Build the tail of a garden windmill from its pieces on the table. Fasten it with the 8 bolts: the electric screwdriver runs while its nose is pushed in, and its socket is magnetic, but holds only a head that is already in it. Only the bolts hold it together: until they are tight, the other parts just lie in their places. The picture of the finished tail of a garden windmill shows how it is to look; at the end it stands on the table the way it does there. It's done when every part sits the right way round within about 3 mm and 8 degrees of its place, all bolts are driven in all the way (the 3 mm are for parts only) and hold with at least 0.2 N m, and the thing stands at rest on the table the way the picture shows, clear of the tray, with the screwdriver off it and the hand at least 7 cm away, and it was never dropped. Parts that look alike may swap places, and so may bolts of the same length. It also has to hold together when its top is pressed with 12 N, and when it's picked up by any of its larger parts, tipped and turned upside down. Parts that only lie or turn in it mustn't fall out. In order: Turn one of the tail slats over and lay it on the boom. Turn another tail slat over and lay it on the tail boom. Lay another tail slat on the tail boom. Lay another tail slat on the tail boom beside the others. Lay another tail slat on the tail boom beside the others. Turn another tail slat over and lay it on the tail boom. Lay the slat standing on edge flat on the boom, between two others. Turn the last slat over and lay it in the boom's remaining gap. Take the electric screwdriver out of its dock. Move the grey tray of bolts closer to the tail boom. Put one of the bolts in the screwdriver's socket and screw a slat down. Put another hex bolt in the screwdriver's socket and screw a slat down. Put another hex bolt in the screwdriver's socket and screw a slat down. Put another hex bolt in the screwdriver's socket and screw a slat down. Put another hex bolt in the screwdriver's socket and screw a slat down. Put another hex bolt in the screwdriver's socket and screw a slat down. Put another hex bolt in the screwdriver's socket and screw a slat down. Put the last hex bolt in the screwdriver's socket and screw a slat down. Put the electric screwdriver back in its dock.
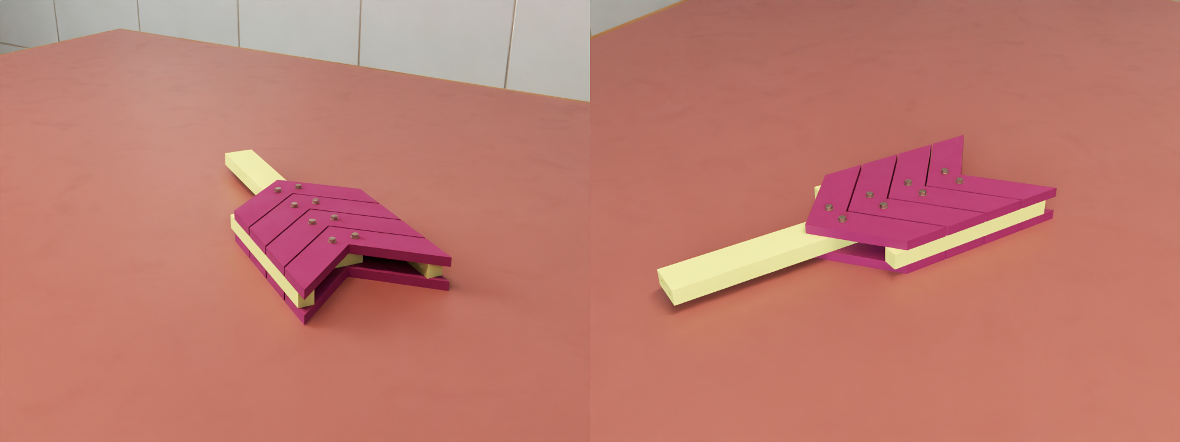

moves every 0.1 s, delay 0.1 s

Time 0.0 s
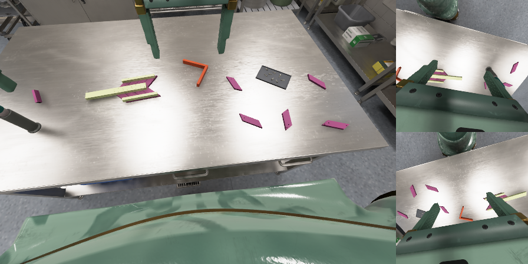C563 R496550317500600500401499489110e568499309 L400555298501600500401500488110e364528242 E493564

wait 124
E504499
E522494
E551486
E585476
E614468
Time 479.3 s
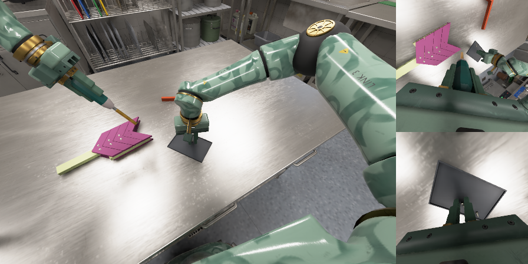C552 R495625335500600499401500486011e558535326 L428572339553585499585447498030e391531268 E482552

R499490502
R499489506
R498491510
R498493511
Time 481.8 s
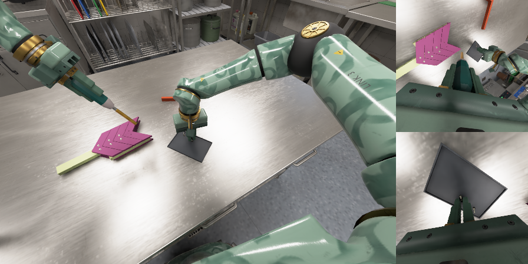C552 R494625339500600500404500472006e556535326 L428572339553585499585447498030e391531268 E482552

hold
hold
hold
hold
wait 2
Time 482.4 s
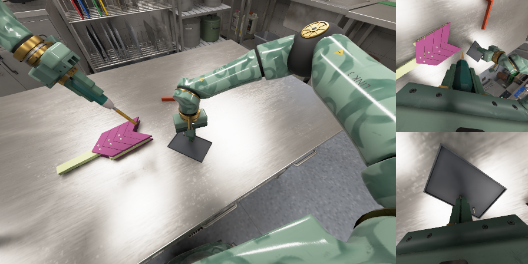C552 R494625339500600499404500472002e556535326 L428572339553585499585447498030e391531268 E482552

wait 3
R501499500
R501496500
R500491499500502501500
R497484498500505502500
R494480499500511503500
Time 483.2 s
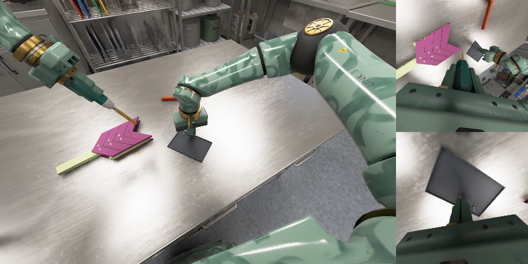C552 R494623339499600499404499474002e556534326 L428572339553585499585447498030e391531268 E482552

R489480500499519506500
R483480500497527509500
R479481499495535512500
R476483499494541515500e511505500
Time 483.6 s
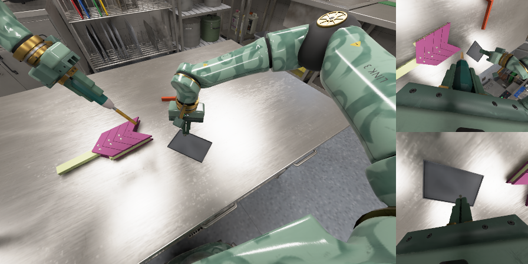C552 R487614339488599499401488508002e559532326 L428572339553585499585447498030e391531268 E482552

R475487499492542517500
R475490498489540518500
R476494499486537520500
R475495499484535522500
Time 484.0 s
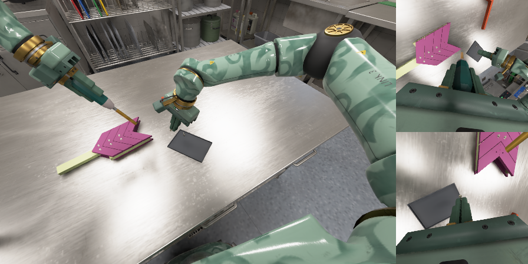C552 R476609339463593500430472566002e564536326 L428573339553585499585447498030e391531268 E482552

R474495499482533523500
R473493499481530523500
R472492499480526525500
R472492499481521524500
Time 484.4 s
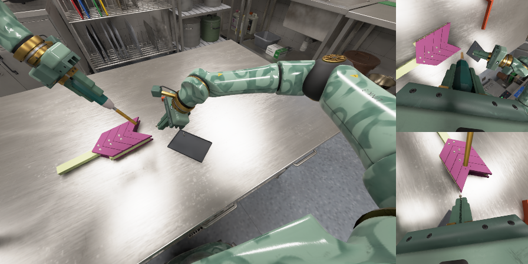C552 R464606339434575501479481596002e570549325 L428573339553585499585447498030e391531268 E482552

R474496499485515520500
R476501498490510514500
R479506498494505508500
R484508499498502504500
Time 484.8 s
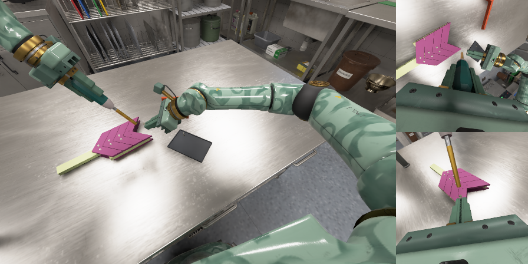C552 R453606339417556503503499600002e569562322 L428573339553585499585447498030e391531268 E482552

R490507500500501502500
R495504500
hold
hold
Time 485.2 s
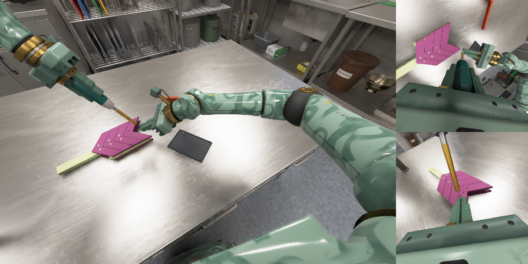C552 R449608339416554503504500600002e565566321 L428573339553585499585447498030e391531268 E482552

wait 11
R499498499500500500508
R498497498
R497495498
R497494498
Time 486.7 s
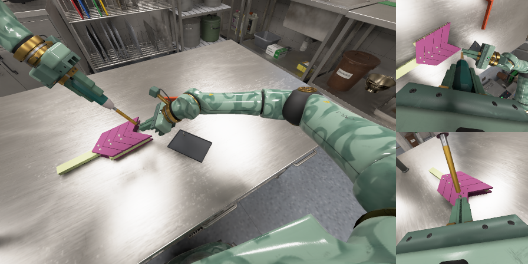C552 R449608339416554503504500600002e565566321 L428573339553585499585447498030e391531268 E482552

R497494498
R497494499500500500508
R497494499e497494502
R496493499
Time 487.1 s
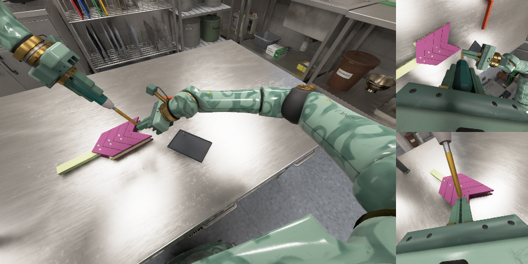C552 R447606339416555503504500600002e564565321 L428572339553585499585447498030e391531268 E482552

R496492499
R496492499
R496492499
hold
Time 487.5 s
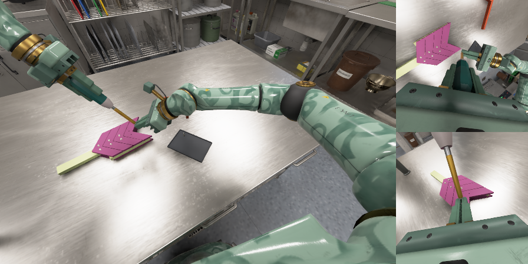C552 R446604339417555503504501600002e562563322 L427572339553585499585447498030e391531268 E482552

R499496499
R500499499
R501500499
R501500498
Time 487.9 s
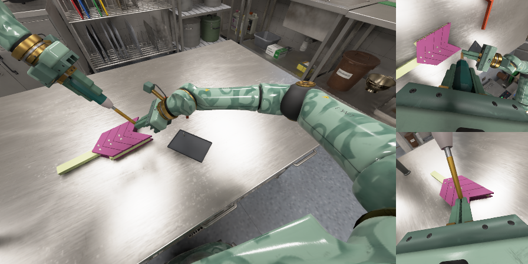C552 R446604339416555503504500600002e562563322 L427572339553585499585447498030e391531268 E482552

R501500498
hold
hold
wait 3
R500499499500500500514
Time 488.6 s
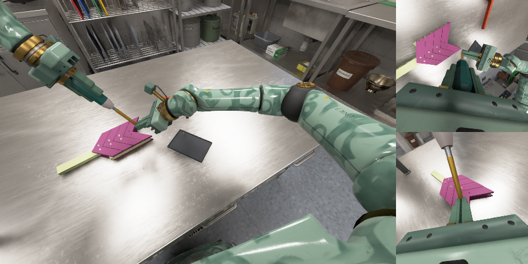C552 R447605339416554503504500600002e563564322 L428573339553585498585447498030e391531268 E482552

R500499499500500500507
hold
hold
R502500499
R505500500 L501498500501500501500
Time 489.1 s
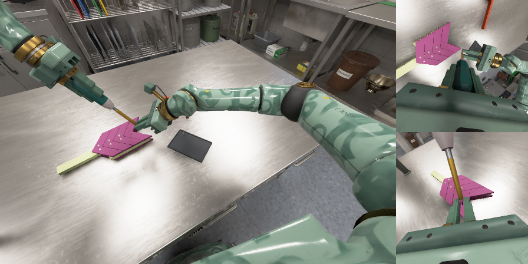C552 R447604339416554503504500600010e563564322 L428573339553585498585447498030e391531268 E482552

R507500500 L501498501501500502500
R505502502500500501500 L501498502501500506500
R499506504 L503498503500500511500
R490512507 L505499504500500515500
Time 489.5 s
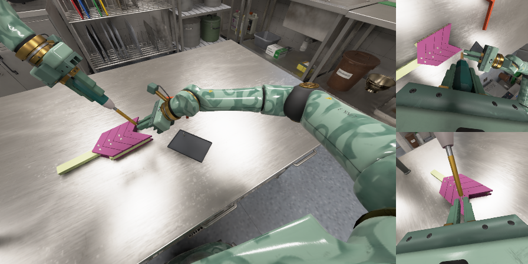C552 R448605339416554503504500600009e565564322 L428573340549587499587451497030e392530269 E482552

R483517509501500501500 L505499506501500519500
R484518507 L505499507501500520500
R487516504 L507499506501500521500
R491514502 L506500505501500519500
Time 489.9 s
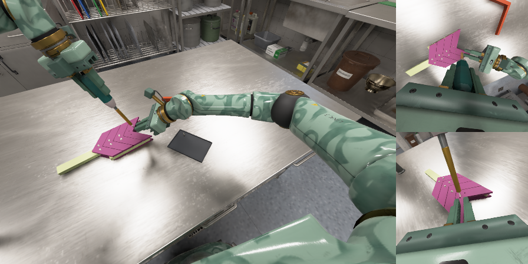C552 R443612343415553503503500600009e558569320 L430573342524597500597476497030e399524273 E482552

R495510500 L505502504500500514500
R498507499 L502506502500500508500
R500504500 L501509500
L501509499500500501500
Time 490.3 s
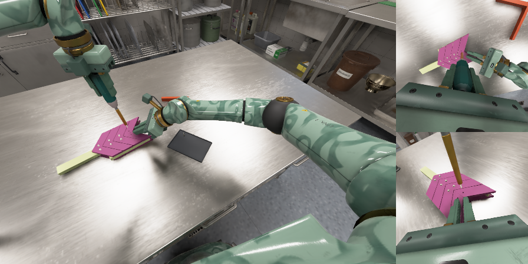C552 R440617343415553503504500600009e553572319 L432575345501600500600499497030e406520276 E482552

L500506500
hold
L500500499
hold
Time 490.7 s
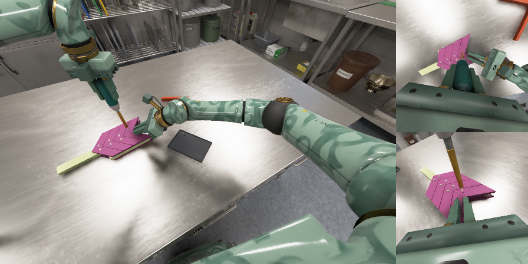C552 R440617343415552503504500600009e554572319 L432578345500600500600500497030e406522277 E482552

hold
hold
hold
hold
hold
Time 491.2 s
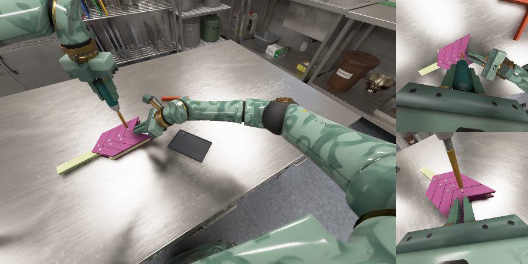C552 R440617343415552503504500600009e554572319 L432579345500600500600500497030e406522277 E482552

hold
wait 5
L501500499
L501502499
L500503499
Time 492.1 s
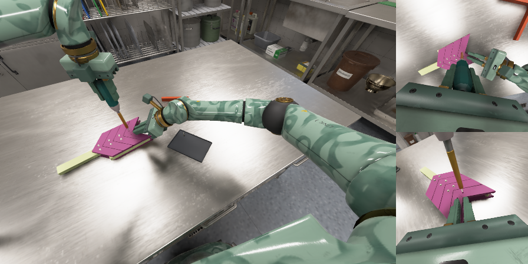C552 R440617343415552503504500600009e554572319 L432579344500600500600500497030e406522277 E482552

L500502499
L500501499
L500501500
L500501500
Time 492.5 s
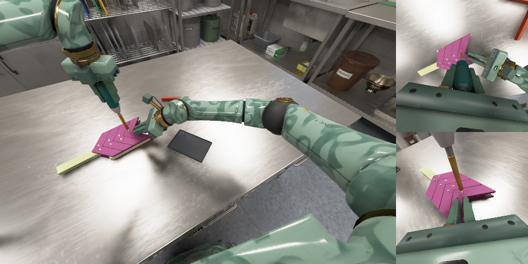C552 R440617343415552503504500600009e554572319 L432581344500600500600500497030e405523277 E482552

hold
L500501500
hold
hold
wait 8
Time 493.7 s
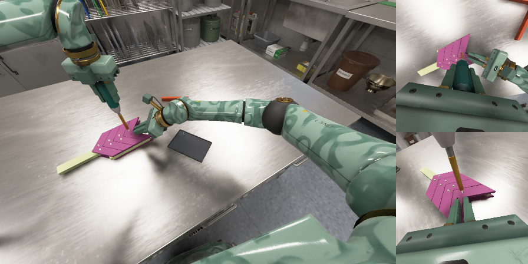C552 R440617343415552504504499600009e553572319 L432581344500600500600500497030e405523277 E482552

hold
hold
L501500500
L501498499
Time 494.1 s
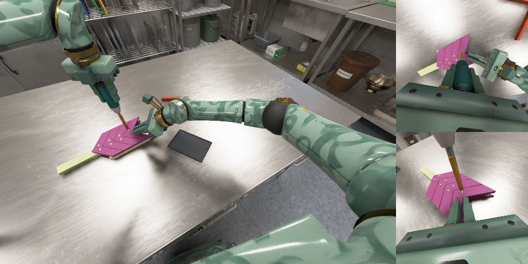C552 R440617343415552504504499600009e554572319 L432581344500600500600500497030e406523277 E482552

L500497500
hold
L500499501
L501501500
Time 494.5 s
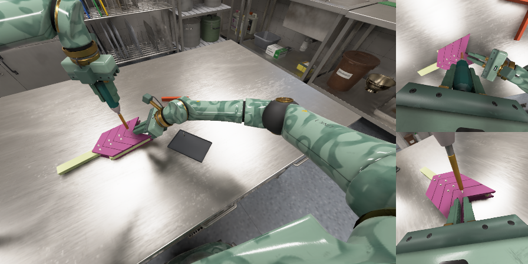C552 R440617343415552503504500600009e554572319 L432580344500600500600500497030e406523277 E482552

hold
L500501499
hold
hold
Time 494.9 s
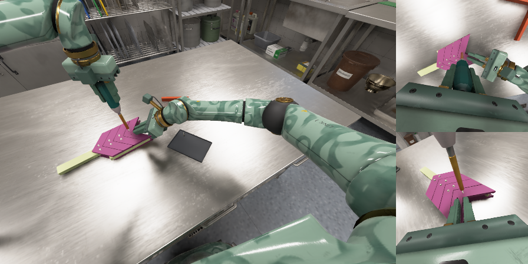C552 R440617343415552504504499600009e554572319 L432581345500600501600500497030e406523277 E482552

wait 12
L500499500
L500497499
hold
L500498499
L500500500
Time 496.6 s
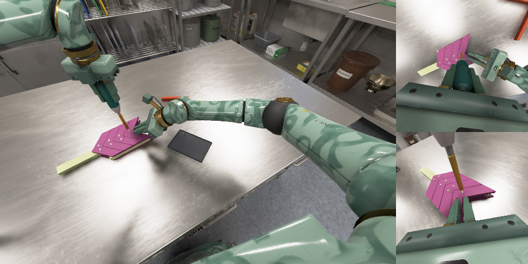C552 R440617343415552503504500600009e554572319 L432580344500600500600500497030e406523277 E482552

L500501500
L500501500
L500502500
hold
hold
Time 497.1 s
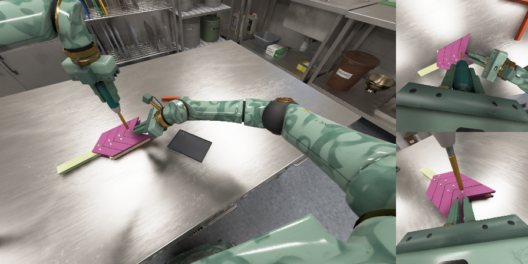C552 R440617343415552504504499600009e553572319 L432581345500600500600500497030e406523277 E482552

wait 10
L500500500
L500499500
L500498500
hold
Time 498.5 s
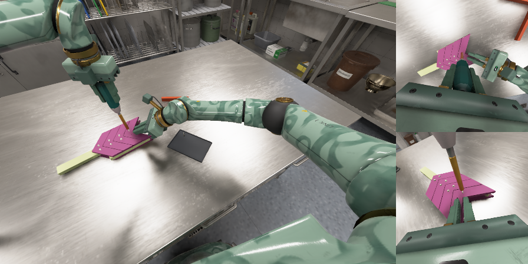C552 R440617343415552503504500600009e554572319 L432581345500600500600500497030e406523277 E482552

L500497500
L499499500
L500501500
L500502499
